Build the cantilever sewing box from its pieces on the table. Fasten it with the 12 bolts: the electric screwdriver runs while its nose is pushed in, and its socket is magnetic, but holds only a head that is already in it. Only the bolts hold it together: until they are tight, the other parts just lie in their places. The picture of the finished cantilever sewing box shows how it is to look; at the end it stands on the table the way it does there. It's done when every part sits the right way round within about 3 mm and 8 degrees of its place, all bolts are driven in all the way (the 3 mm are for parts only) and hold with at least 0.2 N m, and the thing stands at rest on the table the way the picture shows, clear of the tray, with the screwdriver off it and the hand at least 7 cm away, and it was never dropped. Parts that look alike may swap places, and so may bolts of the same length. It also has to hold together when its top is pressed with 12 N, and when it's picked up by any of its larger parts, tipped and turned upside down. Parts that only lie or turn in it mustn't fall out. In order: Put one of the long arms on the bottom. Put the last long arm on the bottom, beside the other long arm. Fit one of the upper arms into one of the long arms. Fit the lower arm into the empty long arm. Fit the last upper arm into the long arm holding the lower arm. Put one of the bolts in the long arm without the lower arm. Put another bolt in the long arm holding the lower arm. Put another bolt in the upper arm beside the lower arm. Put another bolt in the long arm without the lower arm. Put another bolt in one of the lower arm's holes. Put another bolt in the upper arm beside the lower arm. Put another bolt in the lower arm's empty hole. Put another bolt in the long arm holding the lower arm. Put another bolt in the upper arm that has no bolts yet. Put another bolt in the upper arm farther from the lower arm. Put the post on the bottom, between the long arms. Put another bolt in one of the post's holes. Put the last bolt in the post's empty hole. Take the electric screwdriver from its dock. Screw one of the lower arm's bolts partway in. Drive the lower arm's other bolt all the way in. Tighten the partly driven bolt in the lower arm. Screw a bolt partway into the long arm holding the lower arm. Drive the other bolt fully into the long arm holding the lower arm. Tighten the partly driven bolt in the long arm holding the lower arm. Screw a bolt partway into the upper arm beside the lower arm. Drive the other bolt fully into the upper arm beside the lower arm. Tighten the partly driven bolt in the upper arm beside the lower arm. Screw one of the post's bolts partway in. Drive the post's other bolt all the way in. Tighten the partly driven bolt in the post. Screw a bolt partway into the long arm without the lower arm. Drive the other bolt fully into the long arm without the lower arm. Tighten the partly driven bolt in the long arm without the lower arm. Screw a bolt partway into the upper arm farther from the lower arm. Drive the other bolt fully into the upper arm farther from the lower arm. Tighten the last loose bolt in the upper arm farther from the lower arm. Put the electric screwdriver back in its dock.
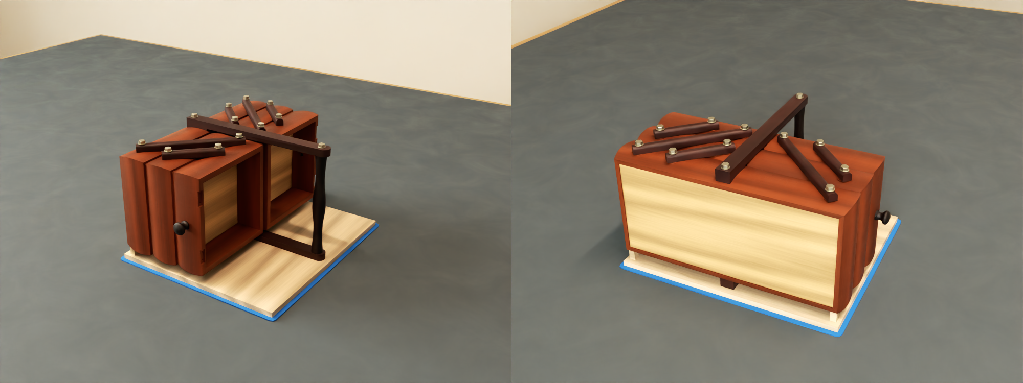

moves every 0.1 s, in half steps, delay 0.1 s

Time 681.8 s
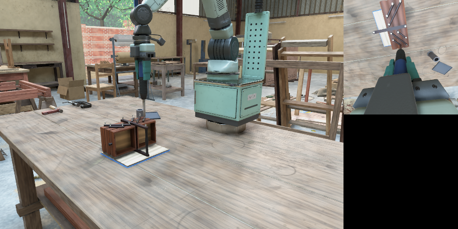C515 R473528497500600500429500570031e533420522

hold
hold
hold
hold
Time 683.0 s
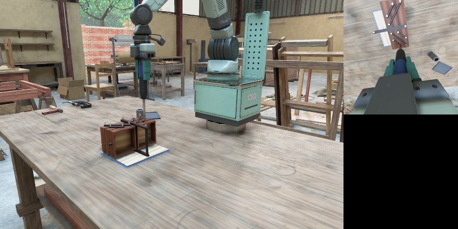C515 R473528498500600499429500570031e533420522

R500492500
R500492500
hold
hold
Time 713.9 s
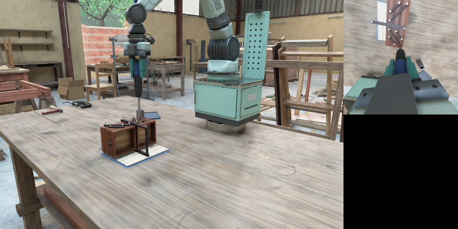C515 R467527503500600499409500541031e529420526

hold
hold
hold
hold
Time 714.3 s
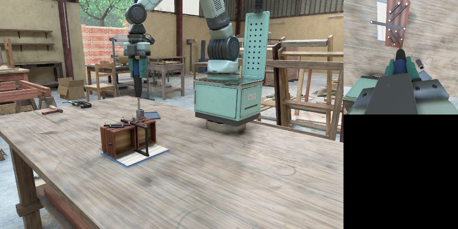C515 R467527503499600499409499541031e529420526

hold
hold
hold
R502500500500498498500
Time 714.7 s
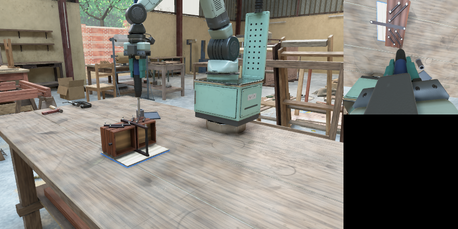C515 R467527503499600499409499541031e529420526

R502498500500492498500
R500496500500484498500
R498496500500472500500
R498496500500464500500
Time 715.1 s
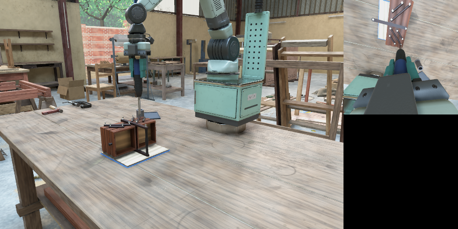C515 R467526503500600499406500534031e529420526

R500496498500462500500
R498498500500466500500
R500500500500480500500
R500500500
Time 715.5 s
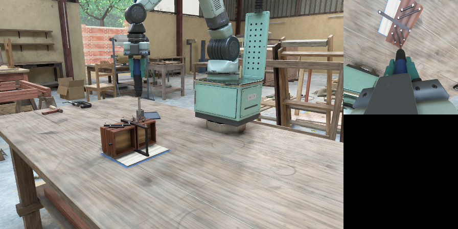C515 R467526503500600499400500509031e528420528

R501500498
R501500498500500500500
R502500501
R503500503
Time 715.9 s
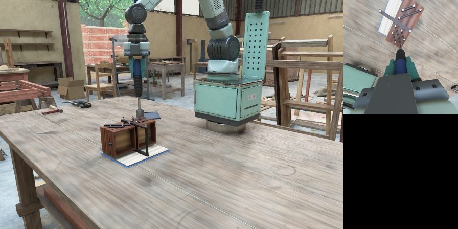C515 R467527503500600500400500508031e528420528

R499500504
R496500501
R496500499
R497500497
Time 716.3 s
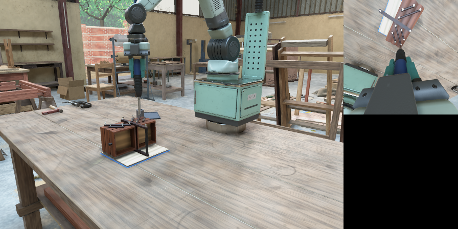C515 R467527503500600499400500508031e528420528

R501500496
R503500497
R504500499
R504500501
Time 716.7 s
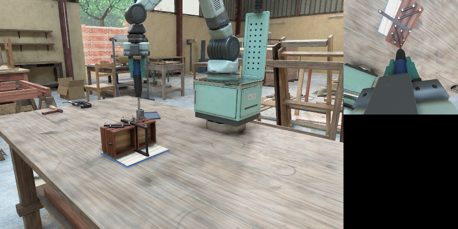C515 R467527503499600500400500508031e528420528

R502502501
R500502502
hold
R500502500
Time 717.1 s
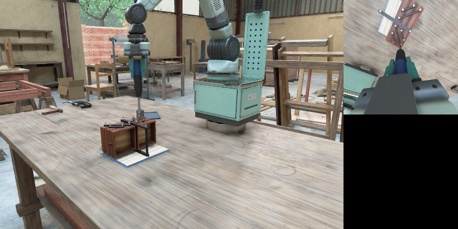C515 R467527503500600499400500508031e528420528

hold
hold
hold
hold
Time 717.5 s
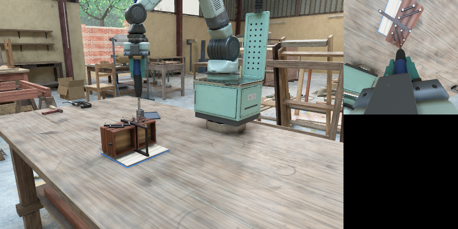C515 R467527503500600499400500508031e528420528

hold
R500498500500502500500
R500492500500508500500
R498488500500514500500
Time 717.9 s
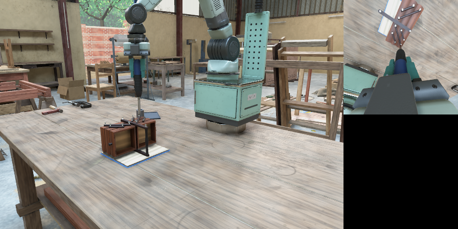C515 R467527503500600499400500509031e528420528

R498488499500520500500
R497494495500520500500
R497496488500516500500
R497498486500510500500
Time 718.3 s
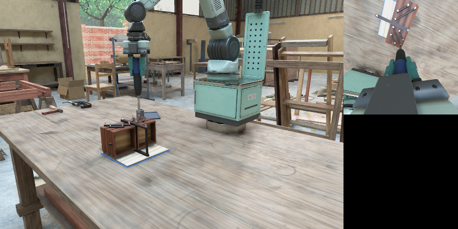C515 R467525502500600499403500522031e529419527

R497496486
R498496490
hold
hold
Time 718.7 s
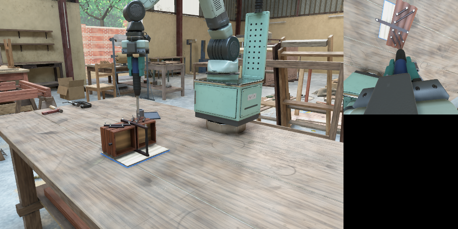C515 R466525500500600500403500525031e528420526

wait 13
R498500500
R495500503
R491500504
R491498504
R495500503
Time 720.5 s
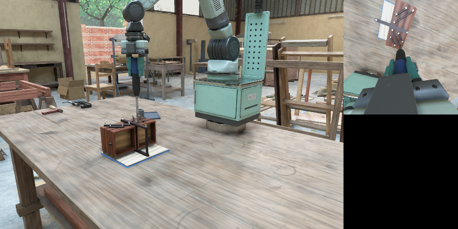C515 R465525500500600499403500525031e528420526

R499506502
R500510502
R500510500
R502506500
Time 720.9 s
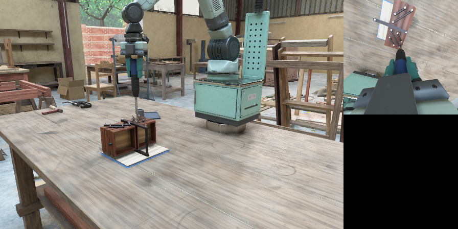C515 R464526501500600499403500525031e527421526

R505502503
R505498505
R505498505
hold
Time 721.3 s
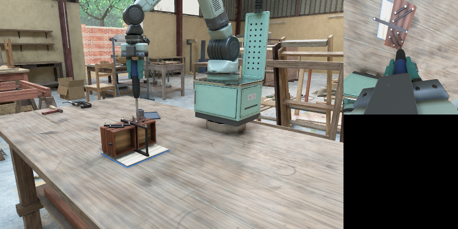C515 R465527501500600499403500525031e527421526

R502498501
R500496500
R498492499
R498488499
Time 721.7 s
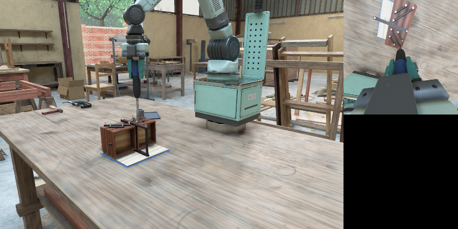C515 R466527502500600499403500525031e527421526

R498488499
R498488499
R495492495
R495494495
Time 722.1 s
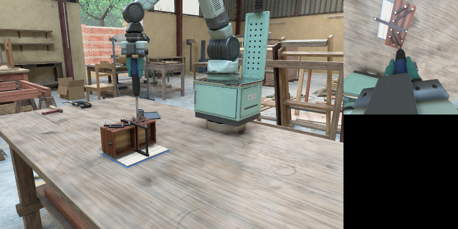C515 R465525501500600499403500525031e528420526

hold
hold
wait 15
R503500503
R505500505
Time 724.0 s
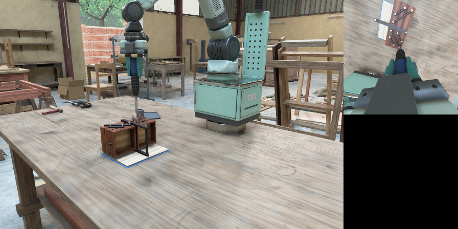C515 R464525501500600499403500525031e527421526

R507500504
R507500504
R507500504
R507500504
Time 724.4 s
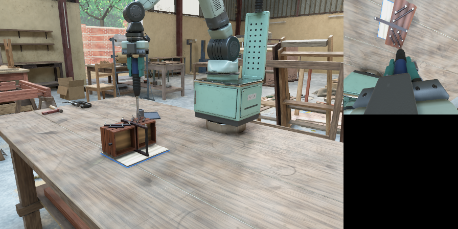C515 R466525502500600499403500525031e528420527

R507500504
R505500505
R502500501
hold
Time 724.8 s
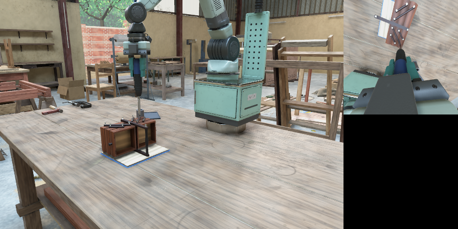C515 R467526503500600499403500525031e529419527

R500500500
R500500500
R500502500
hold
R500500500
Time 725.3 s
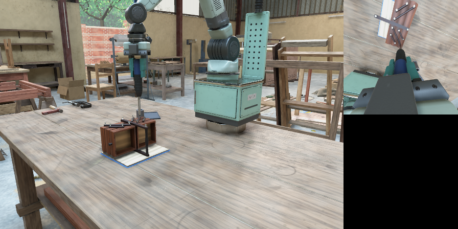C515 R467526503500600499403500525031e529420527

R500500500
R500502500
hold
R500498500
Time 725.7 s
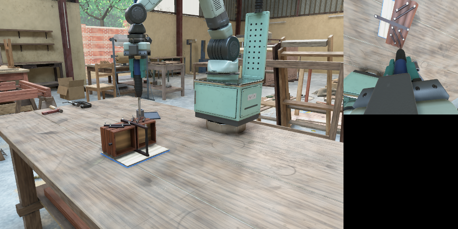C515 R467527503500600499403500525031e528420527

hold
hold
hold
hold
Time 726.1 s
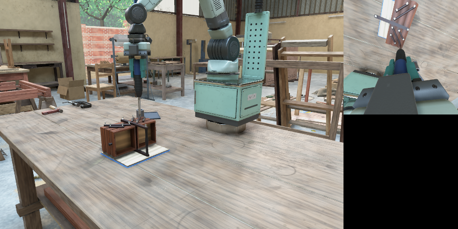C515 R467527503500600499403500525031e529420527

hold
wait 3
R500498502
hold
R500500500
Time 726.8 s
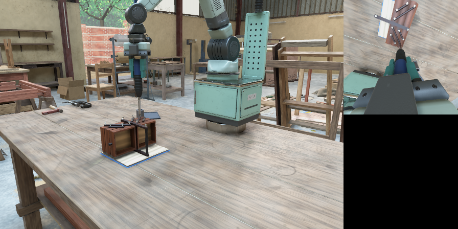C515 R467527503500600499403500525031e529420527

R500502500
hold
hold
hold
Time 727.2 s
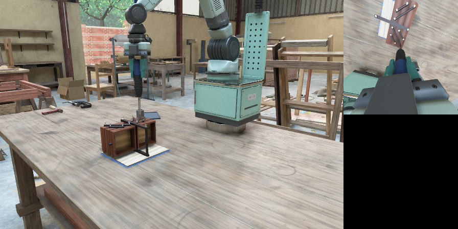C515 R467527503500600499403500525031e529420527

hold
hold
hold
hold
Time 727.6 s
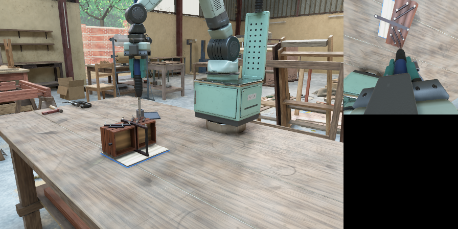C515 R467527503500600499403500525031e529420527

R498500500500504500500
R498498500500512500500
R498496500500520500500
R500496500502530501500
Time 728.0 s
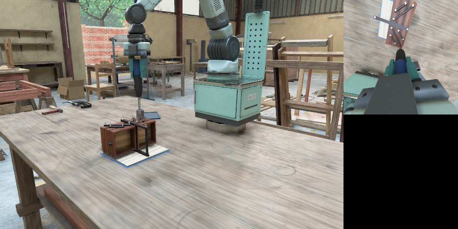C515 R467527503500600499405500531031e528420527

R500498500500536500500
R500498500500538500500
R500498500500530500500
R500500500
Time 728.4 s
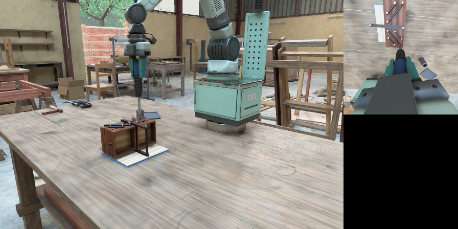C515 R467527503500600500415500553031e529420526

R500502500500504500500
R500502502
R499502502
R496502501
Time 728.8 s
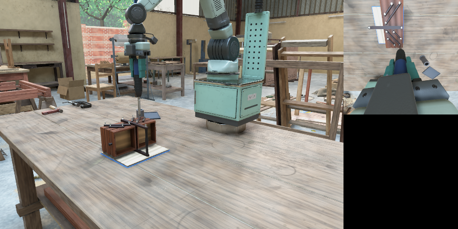C515 R467527503500600499418500557031e529420526

R498502499
R499502496
R501502496
R503502497
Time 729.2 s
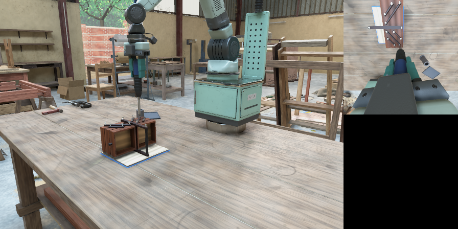C515 R467527503500600500418500557031e529420525

R504502501
R503502503
R499500504
R497500503
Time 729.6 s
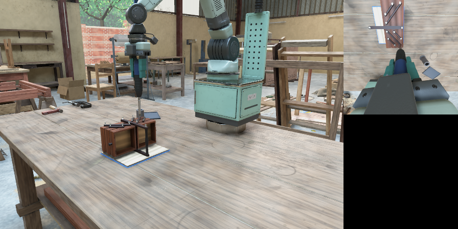C515 R467527503500600499417500556031e530420526

hold
R500502500
hold
R500502500
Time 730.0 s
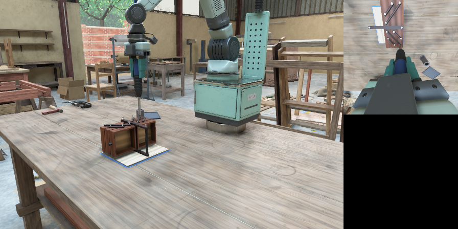C515 R467527503500600499417501556031e529420526

hold
hold
hold
hold
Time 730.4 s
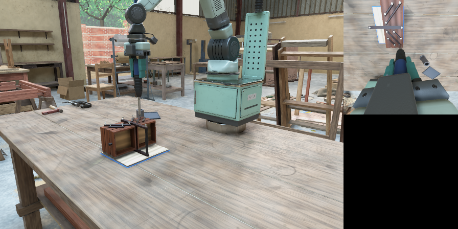C515 R467527503500600499417501556031e529420526

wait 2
R500500500500506500500
R500498500500516500500
R500496500500526502500
R500496500500534502500
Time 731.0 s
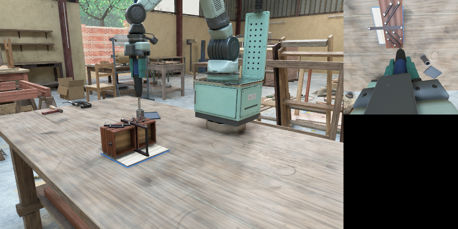C515 R467527503500600499421501561031e529420525

R500496498500538500500
R500498498500536500500
R500500500500522500500
R500500500500508500500
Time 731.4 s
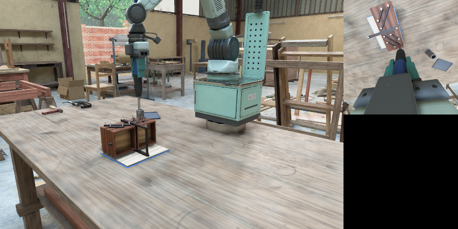C515 R467526503500600499439500579031e530420524

R502500500
hold
R502500501500500500500
R501500504
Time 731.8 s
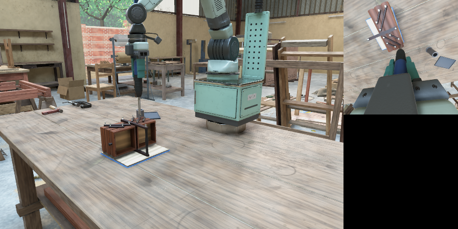C515 R467527503500600499442500581031e531420524

R499500504
R495500503
R494500499
R495500497
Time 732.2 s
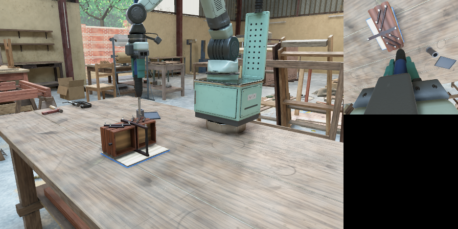C515 R467527503500600499442501581031e530420524

R499500496
R503502497
hold
R502502501
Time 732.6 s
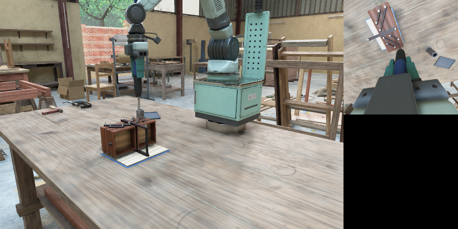C515 R467527503500600500442500581031e530420523

hold
hold
R498502500
hold
